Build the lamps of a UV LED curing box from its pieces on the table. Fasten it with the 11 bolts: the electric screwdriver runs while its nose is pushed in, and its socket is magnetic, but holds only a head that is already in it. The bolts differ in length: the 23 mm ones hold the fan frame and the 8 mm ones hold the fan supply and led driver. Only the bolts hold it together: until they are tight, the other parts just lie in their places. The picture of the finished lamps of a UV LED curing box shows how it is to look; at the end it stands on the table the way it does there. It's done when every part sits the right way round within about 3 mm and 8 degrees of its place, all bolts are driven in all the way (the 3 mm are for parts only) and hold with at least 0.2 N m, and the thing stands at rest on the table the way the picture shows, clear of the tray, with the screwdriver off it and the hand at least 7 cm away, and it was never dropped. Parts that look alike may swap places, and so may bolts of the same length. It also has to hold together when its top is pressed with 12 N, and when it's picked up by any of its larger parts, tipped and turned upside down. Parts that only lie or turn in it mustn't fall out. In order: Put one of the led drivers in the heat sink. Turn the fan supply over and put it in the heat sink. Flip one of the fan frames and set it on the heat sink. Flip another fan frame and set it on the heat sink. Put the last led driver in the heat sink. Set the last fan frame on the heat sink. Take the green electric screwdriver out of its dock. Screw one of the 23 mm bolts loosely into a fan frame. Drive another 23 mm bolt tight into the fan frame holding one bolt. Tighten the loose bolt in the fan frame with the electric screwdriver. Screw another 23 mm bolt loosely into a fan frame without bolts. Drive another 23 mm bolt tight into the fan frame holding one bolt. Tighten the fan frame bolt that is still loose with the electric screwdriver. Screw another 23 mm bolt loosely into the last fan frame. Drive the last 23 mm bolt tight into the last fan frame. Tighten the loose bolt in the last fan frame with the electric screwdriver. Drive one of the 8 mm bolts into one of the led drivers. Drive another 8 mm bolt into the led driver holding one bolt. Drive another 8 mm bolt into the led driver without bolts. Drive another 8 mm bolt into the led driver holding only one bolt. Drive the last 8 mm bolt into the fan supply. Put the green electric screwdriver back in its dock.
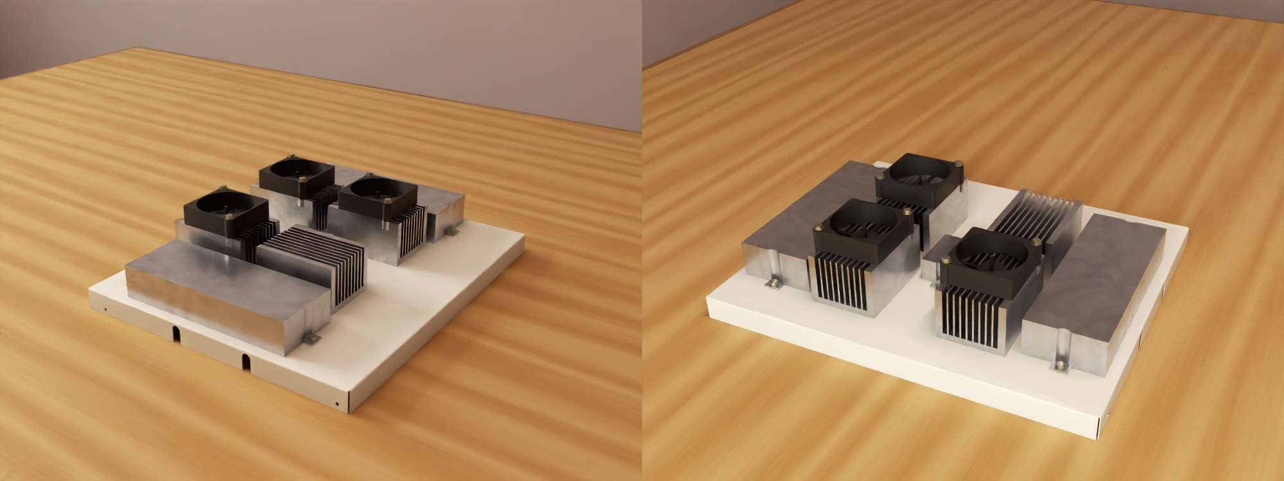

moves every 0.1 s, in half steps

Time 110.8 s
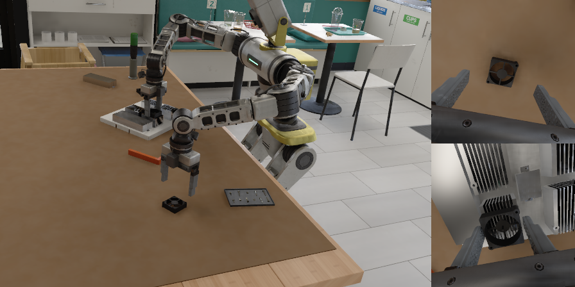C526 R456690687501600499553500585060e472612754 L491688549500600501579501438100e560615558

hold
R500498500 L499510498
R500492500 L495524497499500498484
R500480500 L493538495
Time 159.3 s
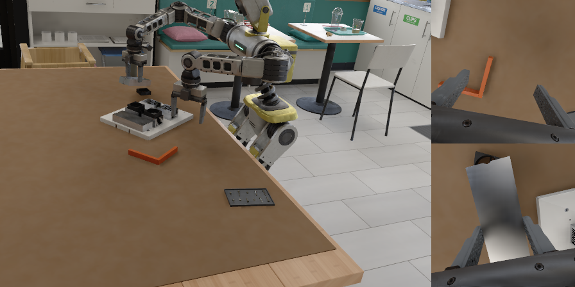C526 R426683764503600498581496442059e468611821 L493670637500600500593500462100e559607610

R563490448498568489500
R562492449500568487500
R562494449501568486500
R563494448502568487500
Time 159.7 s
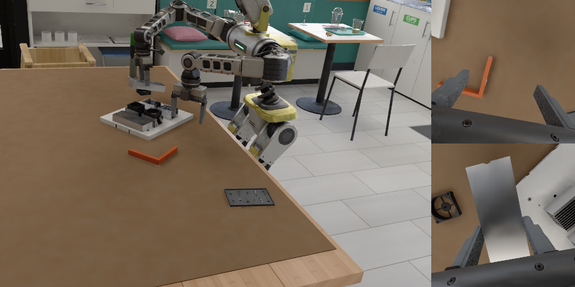C526 R438682754510599495546491412059e466609818 L493670637500600500593500462100e559607610

R565494447504568486500e492488478
R565494450504566483500
R565496450504566483500
R563498451507566483500e490488469
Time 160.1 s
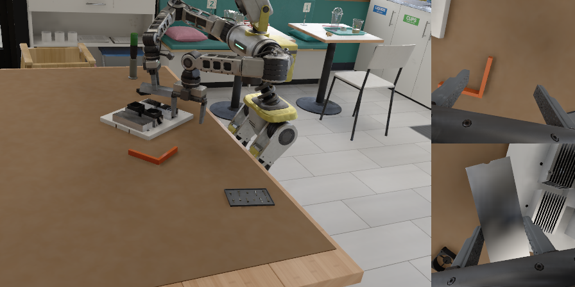C526 R455682741518598490489492401059e465607814 L493670637500600500593500462100e559607610

R562502452508564482500
R551508458507552486500
R538516470504538489500
R523518483502524493500
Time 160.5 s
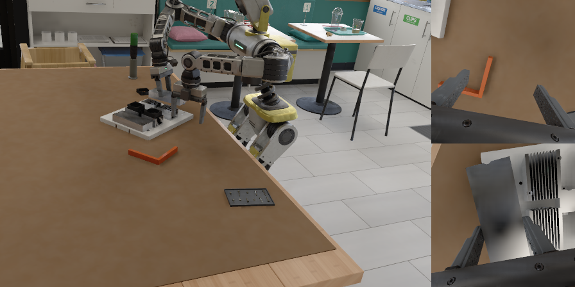C526 R465686733523597487454499411059e462606807 L493670637500600500593500462100e559607610

R508516493502510496500
R502508499
R500502500499500498500
hold
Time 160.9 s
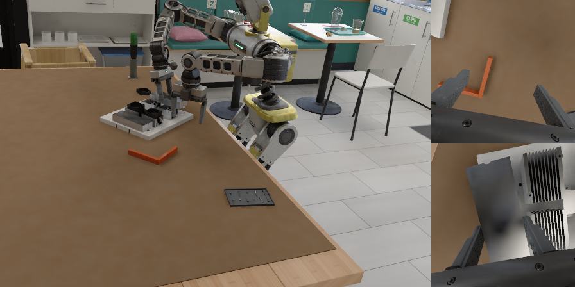C526 R465688733524596487452500412059e462608806 L493670637500600500593500462100e559607610

hold
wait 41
R500500500
R499504498
R499512498
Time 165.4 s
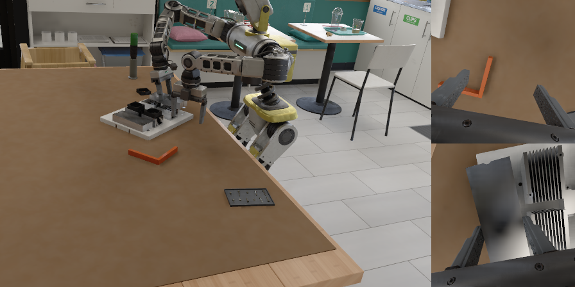C526 R465689733524596487452500412059e461608806 L493670637500600500593500462100e559607610

R499516498
R499516498
R499512498
R499510498
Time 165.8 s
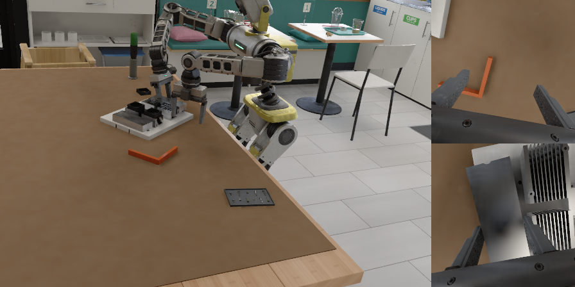C526 R465694733524596487452500412059e461610804 L493670637500600500593500462100e559607610

R500506500
R500502500
R500500500
hold
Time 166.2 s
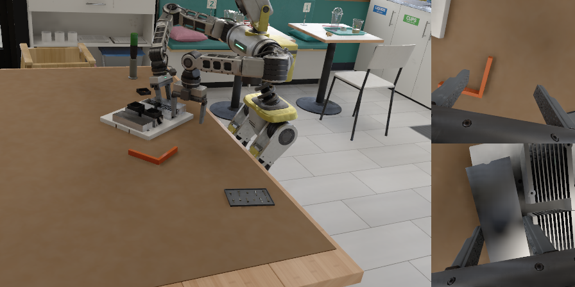C526 R465695733523596487452500412059e460611804 L493670637500600500593500462100e559607610

hold
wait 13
R500502500499500498515
R500502500499500498503
hold
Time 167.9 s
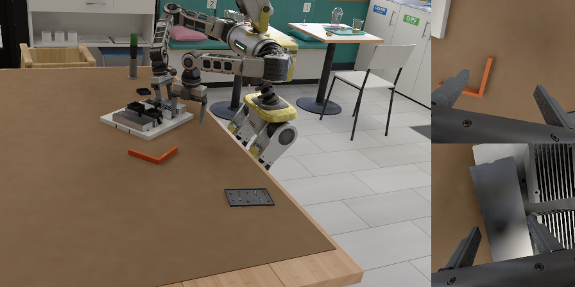C526 R465695733523596487452499412065e461611805 L493670638499600500593501462100e559607610

R498502494498500501500
R502498499493500504500
R502494499485500507500
R503492500479502515500
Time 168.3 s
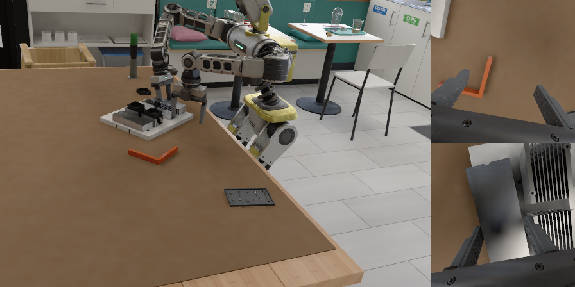C526 R465695733521596483452495412062e461611808 L493670637500600500593500462100e559607610

R506490500474504522500
R511492498478506530500e518504545
R519494494487512537500
R522496489493516538500e499512498
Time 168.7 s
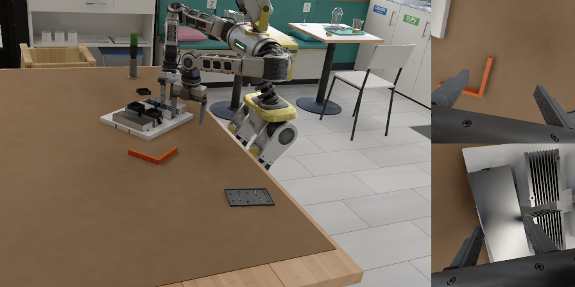C526 R467693732497594467452470418062e465611816 L493670637500600500593500462100e559606610

R519496489496514532500e494528490
R508496491497512521500
R501496492498506510500
R498500491500502503500
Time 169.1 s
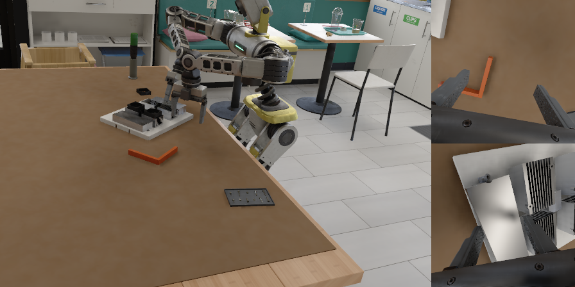C526 R470692730479591465451460423063e463615814 L493670637499600500593501462100e559608610

R496502493
R493502492
R493500495
R495500497
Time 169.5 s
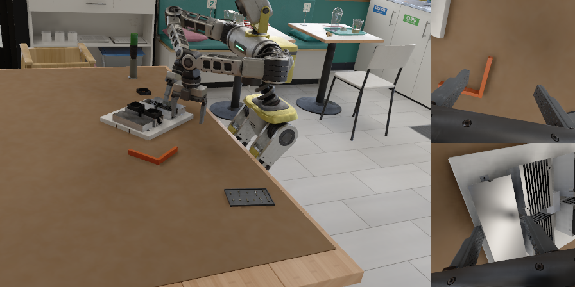C526 R470692729479592466451460423063e463615812 L493670637500600500593500462100e559608610

R496500495
hold
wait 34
R496498498
R498496501e502510509
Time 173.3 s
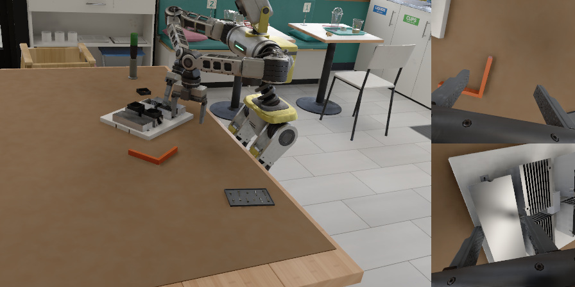C526 R470693729479592466451460422063e463615812 L493670637500600500593500462100e559608610

R501488504e506514516 Le500500500
R504476507
R503462510
R499446508
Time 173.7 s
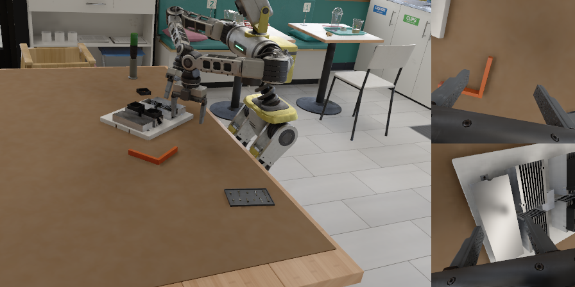C526 R470687730479591465451459423062e464615816 L493670637500600500593501462100e559608610

R493456522503504497500
R483472541506510492506
R473490563508514488500
R464506581511516485507
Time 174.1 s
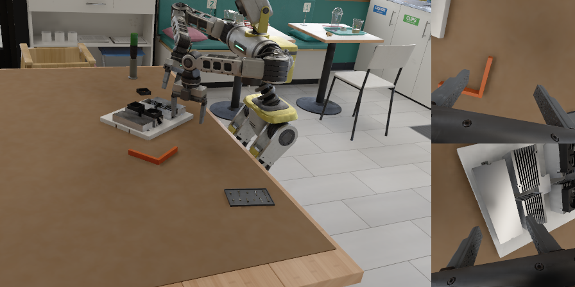C526 R467680737481593469446464424068e470613825 L493670637500600500593501462100e559608610

R459514591514518485500
R458516592512518487510e546510553
R459516591512520487500
R459516591514520485510
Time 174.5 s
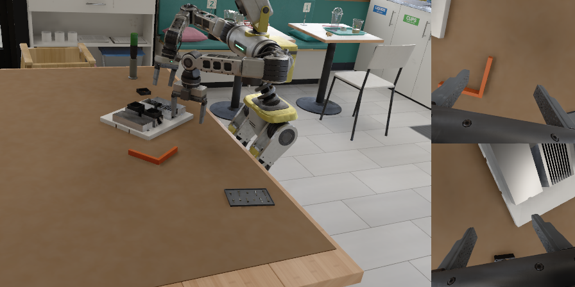C526 R457683759488597481431478431085e480616838 L493670637499600500593501462100e559607610

R458516592515520487500
R458516592515520490505
R461514589515520490500
R463512582515518490500
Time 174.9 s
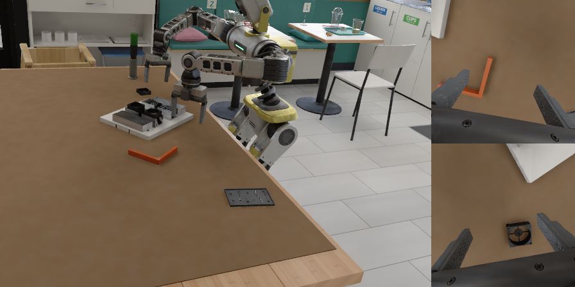C526 R448687779496600493420493441100e487619844 L493670637500600500593500462100e559607610

R468510567512514492500
R478506548509510495500
R488504526506506498500
R495502510
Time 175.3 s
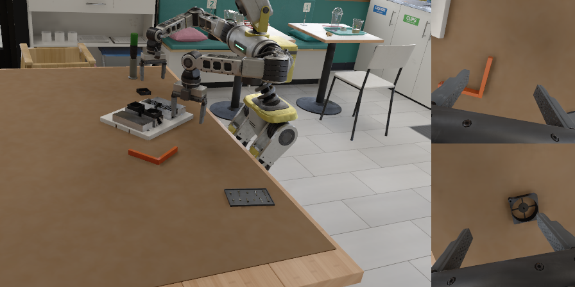C526 R443688790500600499415500447100e488619845 L493670637500600500593500462100e559607610

hold
hold
hold
B503500500
B512500500
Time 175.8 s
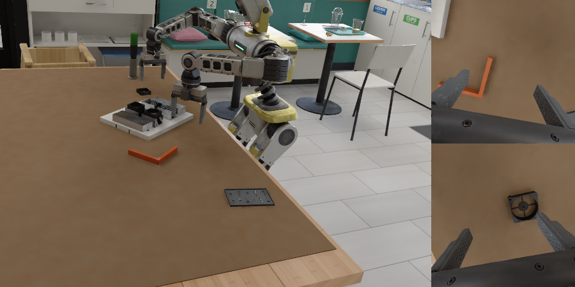C526 R443688790500600500415500448100e488619844 L492670637499600500593501462100e558607610

B524500500
B529500500
B523500500
hold
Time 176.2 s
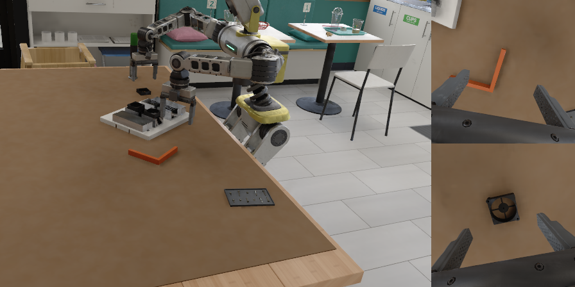C526 R432689786500600500415500448100e478619840 L482670633500600500593500462100e549607606

hold
hold
hold
hold
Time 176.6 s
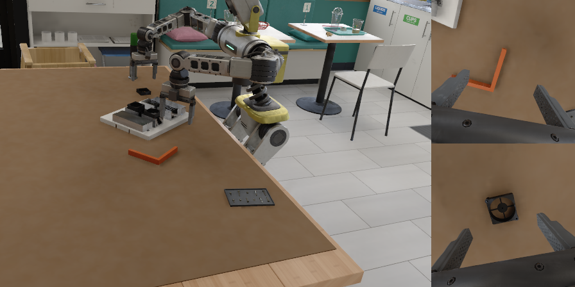C526 R433689786500600500415500448100e478619840 L483670633500600500593500462100e549607606

hold
hold
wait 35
R502512499
R503526495500500500483
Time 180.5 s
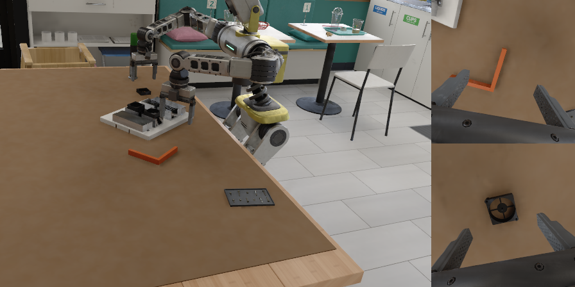C526 R433689786500600500415500448100e478620840 L483670633500600500593500462100e549607606

R503542492
R503552492498500501483
R505550493
R503542497500500500497
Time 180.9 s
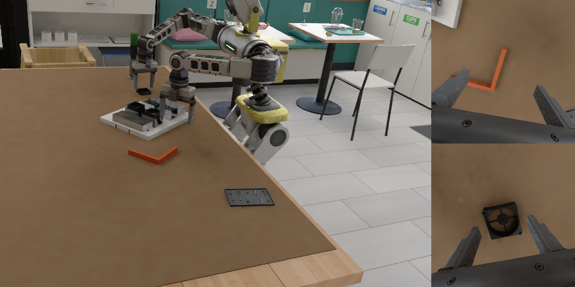C526 R434700784500600500415500448072e475621839 L483670633500600500593500462100e549607606

R500530500
R500518500
R500508500
R500502500
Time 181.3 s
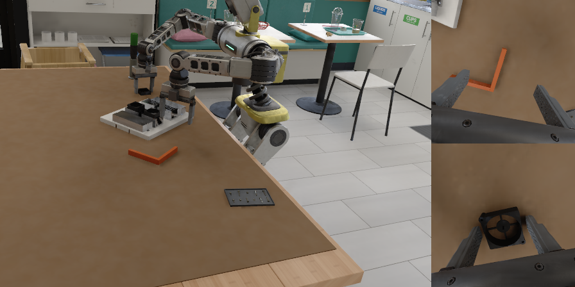C526 R434704784500600500415500448069e474622837 L483670633500600500593500462100e549607606

hold
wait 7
R500500500500500500460
R500500500500500500460
R500500500500500500460
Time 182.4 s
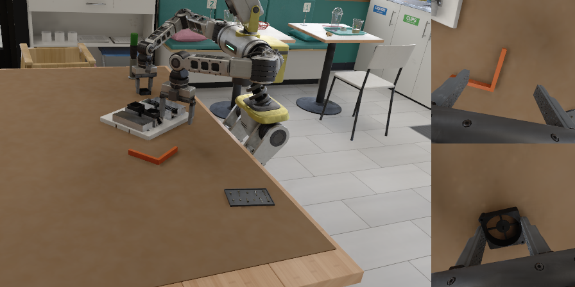C526 R434704784500600500415500448052e474622837 L483670633500600500593500462100e549607606

R500500500500500500490
R500498500500500500490 L506502495500498500500
R500492500500500500490 L517504486500496500500
R502480496500498500500 L532508470500492500500
R505468490500492500500 L550512454500488500500
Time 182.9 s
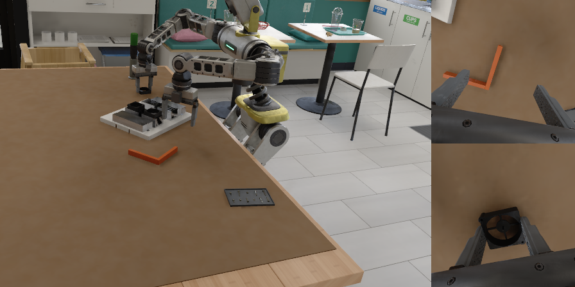C526 R434702784500600500415500447052e475622838 L486671630500600500594500465100e554609605

R512458474500480500500 L564514442500484500500
R522454452500464500500 L570516437500482500500
R532456433500448500500 L570518434500482500500
R539462419500438500500e462476465 L569518436500482500500
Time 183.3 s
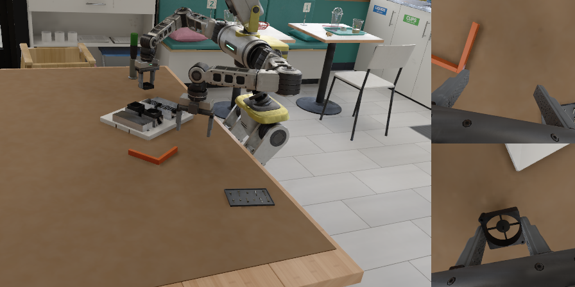C526 R439693774500600500432500427052e472620836 L501675616499600500597501478100e572615603

R541466409500432500500 L569518436499482498500e576528511
R541470407500430500500e449476441 L570518434499482498500
R542474408500430500500 L570518434502482499500
R542474408500430500500 L569514436500482500500
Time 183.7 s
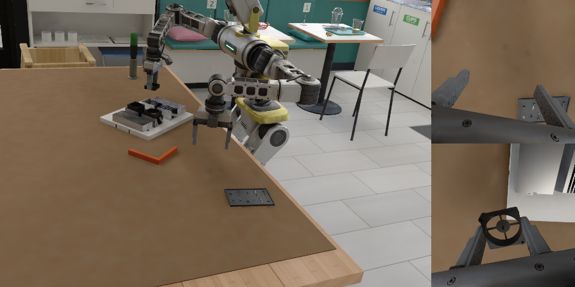C526 R448686754499600500479500402052e461614823 L517678602499600501600501492100e589622607

R545480408500430500500 L571516436499482498500
R545484408499430498500e460480413 L571516436499482498500
R544486410499428498500 L570518434500482500500
R542488408498428501500 L570518434500482500500
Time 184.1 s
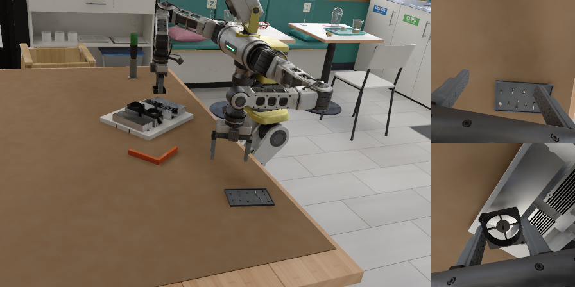C526 R458682734500600500533500406052e452610804 L533682588499600501600501506100e600627612

R542492408498428501500 L569516436499482498500e530518519
R542496408500430500500 L564516437499484498500
R537506421500438500500 L554514446500486500500
R529516438499452498500 L538510465500490500500
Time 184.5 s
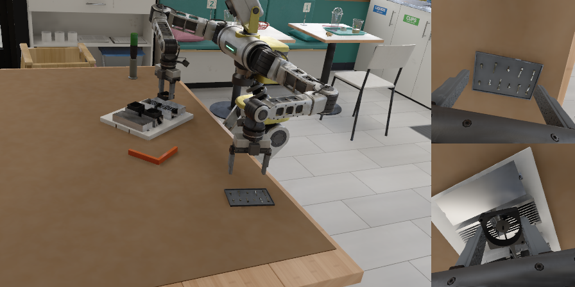C526 R467681714499600500576501435052e448610782 L547686574499600501598500518100e605630615

R519522460499470498500 L520504480499494498500
R508522482498486501500 L508500491
R502516496e499500493
Le501506502
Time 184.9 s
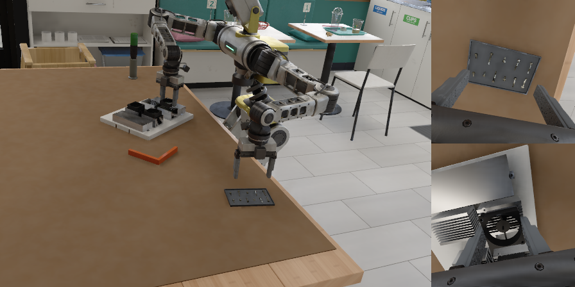C526 R469686709499600499585500447052e448612775 L549686572500600500598500520100e606629616

hold
R498500501
hold
hold
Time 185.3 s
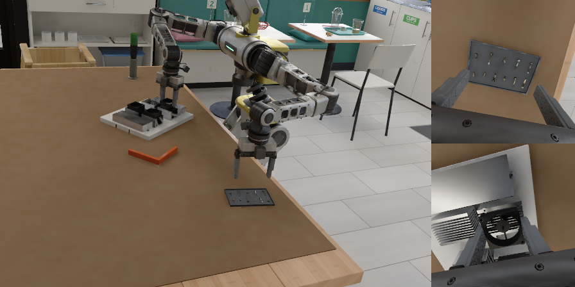C526 R469686709499600499585500447052e448612776 L549686572500600500598500520100e606631616

hold
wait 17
R500504500
R500510500500500497500
R501516502
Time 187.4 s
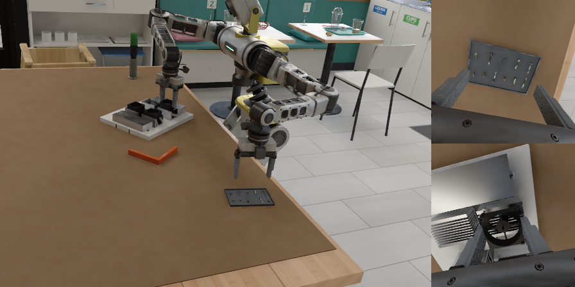C526 R469687709500600500585500447052e448613776 L549686572500600500598500520100e606631616

R500518503
R501512502
R500506500
hold
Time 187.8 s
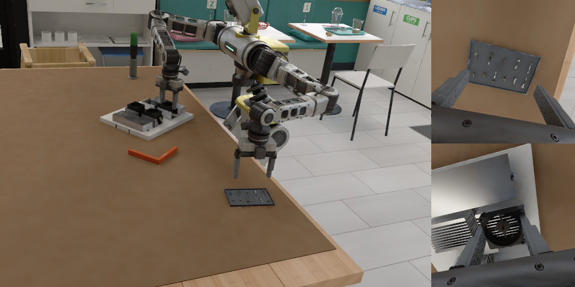C526 R469690709500600500585499447052e448615776 L549686572500600500598500520100e606631616

hold
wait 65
R500500500500500500514
R500500500500500500508
hold
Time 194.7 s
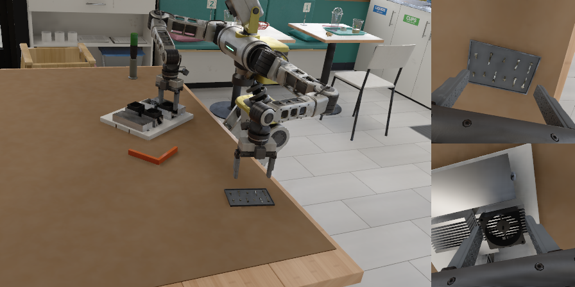C526 R469690709500600500585500447060e448615775 L549686572500600500598500520100e606631616

R500498500
R501492502
R500478503
R497464508500502500500
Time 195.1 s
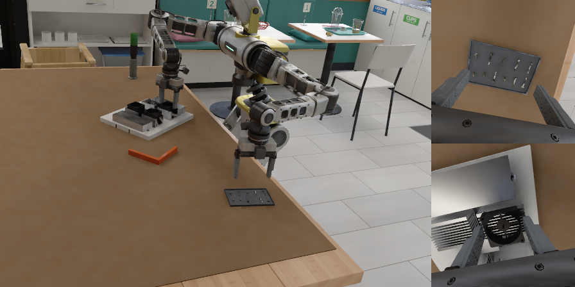C526 R469687710500600500585500447060e448613776 L549686572500600500598500520100e606631616

R488458523500510500500
R481456543500518500500
R473460563500526500500
R466468580502534499500
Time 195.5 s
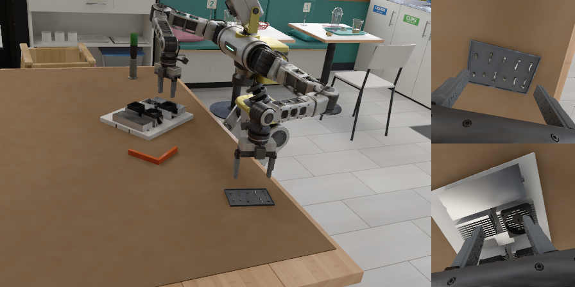C526 R465678719500600499577500436060e449609788 L549686572500600500598500520100e606631616

R462472585502536499500
R462472585500536500500e530488596
R462470585500538500500
R462470588502538499500
